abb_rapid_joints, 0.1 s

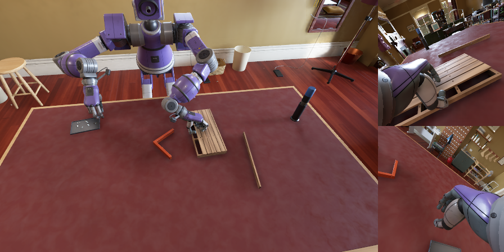R joints 78 67 -36 123 56 -82 44, 512 -279 141, 0 0 -100, 100 0 0, 27, tips 15 26 125, 24 68 126, 7 68 126, -10 40 66. L joints 122 18 -117 77 63 -102 158, 600 195 22, 22 20 -96, 2 -98 -20, 14, tips 17 -27 107, 17 -68 108, 6 -43 74, -10 -40 66. Torso joints 328. Base. Camera 1254 29 789, -67 12 -73, 15 99 2
T_ROB_R: MoveAbsJ [78.5,67.1,-36.3,122.6,56.1,-81.9,44.5], vmax, fine, tool0;
T_ROB_R: g_MoveTo 26.8;
T_ROB_R: Set_thumb [14.9,26.0,124.6];
T_ROB_R: Set_index [24.1,67.8,125.6];
T_ROB_R: Set_middle [6.7,67.7,125.6];
T_ROB_R: Set_ring [-9.8,40.3,65.5];
T_ROB_L: MoveAbsJ [121.6,17.5,-116.6,77.4,62.6,-102.2,157.7], vmax, fine, tool0;
T_ROB_L: g_MoveTo 13.9;
T_ROB_L: Set_thumb [17.1,-26.6,106.6];
T_ROB_L: Set_index [17.4,-67.8,107.7];
T_ROB_L: Set_middle [6.3,-43.1,73.9];
T_ROB_L: Set_ring [-9.8,-40.5,66.0];
Set_torso [327.7];
Set_base [0.0,0.0,0.0];

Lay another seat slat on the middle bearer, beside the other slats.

T_ROB_R: g_MoveTo 26.3;
T_ROB_R: Set_thumb [14.9,25.6,124.5];
T_ROB_R: Set_index [24.0,67.1,125.6];
T_ROB_R: Set_middle [6.7,67.7,125.5];
T_ROB_R: Set_ring [-9.9,40.7,65.1];
T_ROB_L: MoveAbsJ [121.6,17.8,-116.6,77.5,62.4,-102.1,157.6], vmax, fine, tool0;
T_ROB_L: g_MoveTo 13.8;
T_ROB_L: Set_thumb [17.4,-26.7,106.4];
T_ROB_L: Set_index [17.9,-67.1,107.7];
T_ROB_L: Set_middle [6.3,-43.3,73.6];
T_ROB_L: Set_ring [-9.8,-40.5,66.1];
Set_base [0.0,0.2,0.0];
